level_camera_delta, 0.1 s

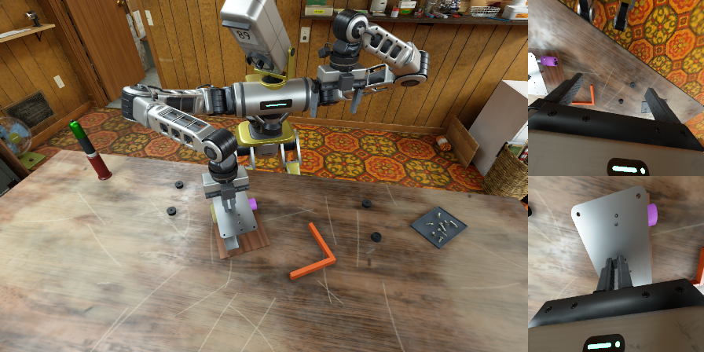R -100 525 441, 0 100 0, 96 0 29, 8. L 196 338 637, 1 100 0, 98 -1 18, 110. Base. Camera 635, 0 68 73, 100 1 0

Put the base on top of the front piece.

R501501501500493500493 L500500500 B500500500
